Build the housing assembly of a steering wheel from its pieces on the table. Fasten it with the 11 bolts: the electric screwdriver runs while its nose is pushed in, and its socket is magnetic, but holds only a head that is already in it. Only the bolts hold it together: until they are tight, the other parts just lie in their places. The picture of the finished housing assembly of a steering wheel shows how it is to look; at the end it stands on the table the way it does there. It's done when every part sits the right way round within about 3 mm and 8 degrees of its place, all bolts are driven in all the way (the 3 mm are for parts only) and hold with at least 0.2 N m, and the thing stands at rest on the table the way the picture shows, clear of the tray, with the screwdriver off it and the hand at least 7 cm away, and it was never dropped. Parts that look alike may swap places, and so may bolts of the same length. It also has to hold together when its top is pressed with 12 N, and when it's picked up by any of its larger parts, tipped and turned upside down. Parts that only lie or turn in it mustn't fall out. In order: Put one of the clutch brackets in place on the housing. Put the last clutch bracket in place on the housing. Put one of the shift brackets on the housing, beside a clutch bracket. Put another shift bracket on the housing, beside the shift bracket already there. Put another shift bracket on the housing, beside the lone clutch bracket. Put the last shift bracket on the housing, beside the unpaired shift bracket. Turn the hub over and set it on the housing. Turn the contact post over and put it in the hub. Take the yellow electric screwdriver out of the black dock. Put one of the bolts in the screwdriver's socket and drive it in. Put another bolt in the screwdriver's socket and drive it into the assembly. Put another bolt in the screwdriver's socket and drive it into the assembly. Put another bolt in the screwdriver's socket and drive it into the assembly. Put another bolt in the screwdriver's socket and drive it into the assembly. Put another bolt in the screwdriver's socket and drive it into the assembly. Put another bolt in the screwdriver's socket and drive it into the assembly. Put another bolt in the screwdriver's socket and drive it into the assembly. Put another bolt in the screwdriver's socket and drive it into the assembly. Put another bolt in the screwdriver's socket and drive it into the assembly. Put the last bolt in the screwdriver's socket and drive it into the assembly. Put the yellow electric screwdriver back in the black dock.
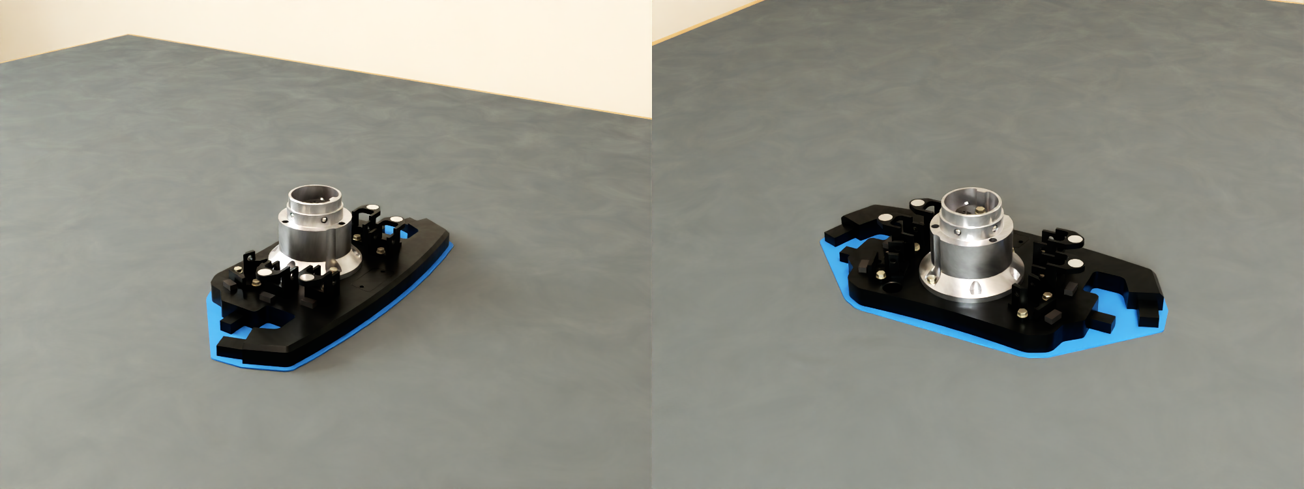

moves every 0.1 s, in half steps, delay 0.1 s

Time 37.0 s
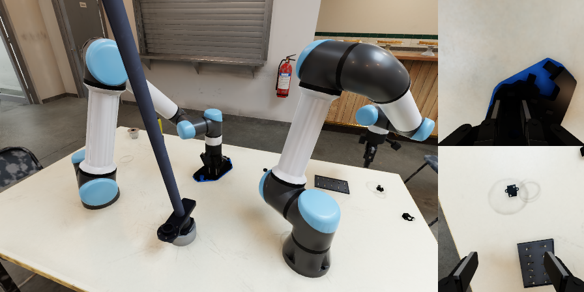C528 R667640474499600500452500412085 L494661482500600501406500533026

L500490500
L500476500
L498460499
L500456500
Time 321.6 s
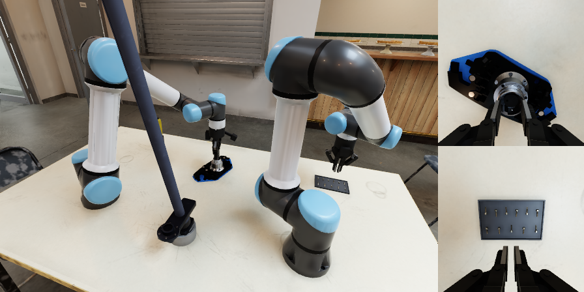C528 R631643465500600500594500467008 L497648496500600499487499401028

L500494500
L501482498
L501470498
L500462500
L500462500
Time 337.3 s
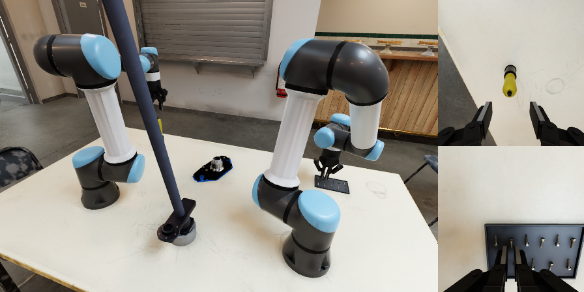C528 R626662476500600500594500467008 L416607546500600501438501422052

hold
hold
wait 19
L502506501
L502518501
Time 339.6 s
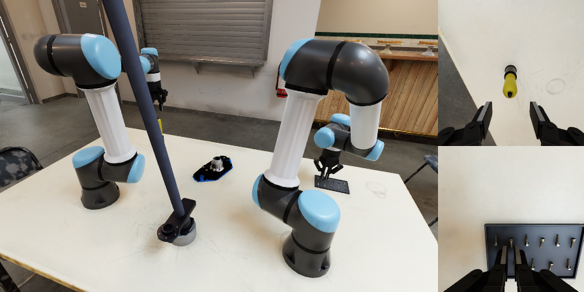C528 R626662476500600500594500467008 L416608546500600501438501422052

L502534501
L500550500
L500560500
L499560502
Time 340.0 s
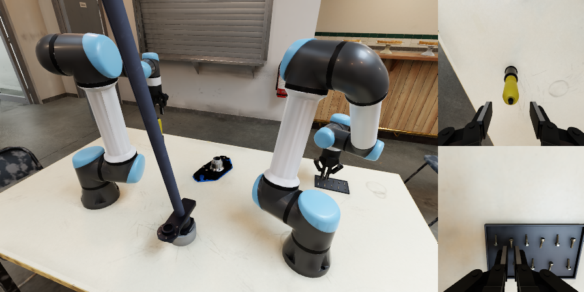C528 R626662476500600500594500467008 L416616546500600500438500422052

L499552502
L500538500
L500526500
L500516500
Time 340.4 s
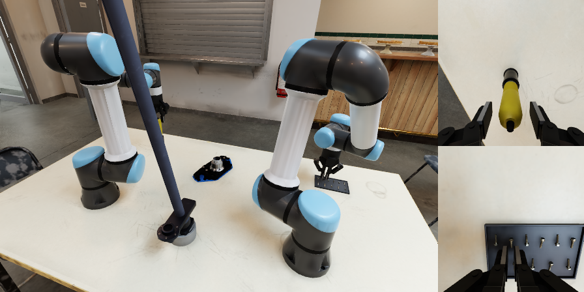C528 R626662476500600500594500467008 L416627546500600500438500422052

L500508500
L500506500
hold
hold
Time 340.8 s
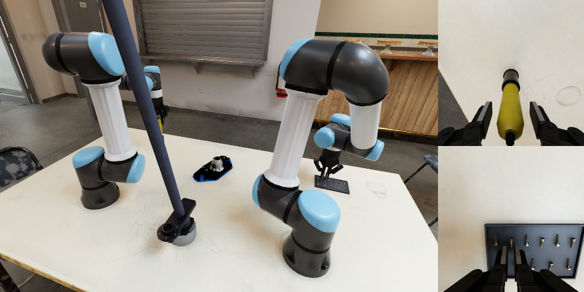C528 R626662476500600500594500467008 L416628546500600501438501422052

L500500500500500500460
L500500500499500502460
L500500500499500502460
L500502500500500500490
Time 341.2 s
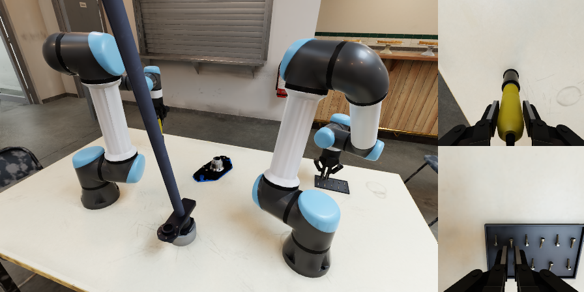C528 R626662476500600500594500467008 L416628547499600501438500422030

L500500500500500500490
L500500500500500500490
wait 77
R500502500
R500504500
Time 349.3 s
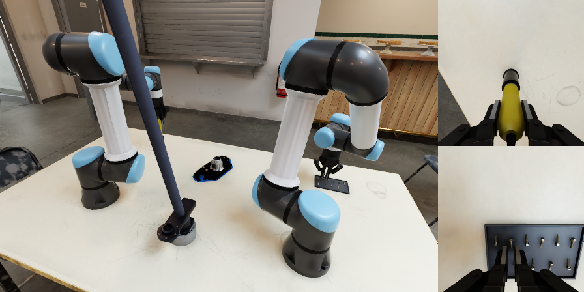C528 R626662476500600500594500467008 L416629547500600501438500422030

R500506500
R500506500
R500506497
R500504497
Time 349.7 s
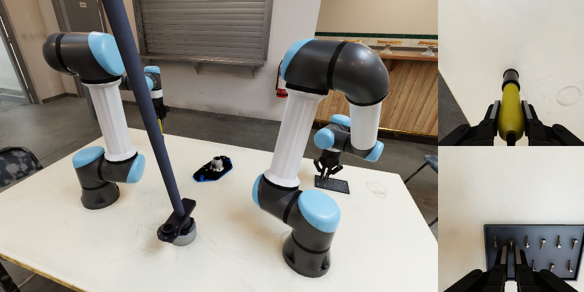C528 R626663476500600500594500467008 L416629547500600501438500422030

R500504500
R500506500
R500506500
R500504500
